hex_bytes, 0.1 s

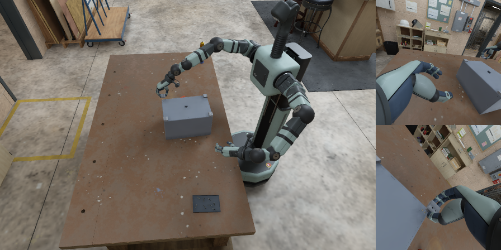R -162 1017 1170, 2 100 -2, -99 2 -13, 22, tips 13 21 104, 20 55 105, 5 55 105, -8 36 49. L 181 969 731, -24 50 83, 96 -2 29, 46, tips 13 -9 105, 20 -68 105, 5 -68 105, -9 -34 55. Base. Camera 1251, 0 75 67, 100 0 0

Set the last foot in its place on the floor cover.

8008008007F87F87F6EAC8008008008008008008008008008008008008008008008008008006BF800800800800800800800800800800800800800800800
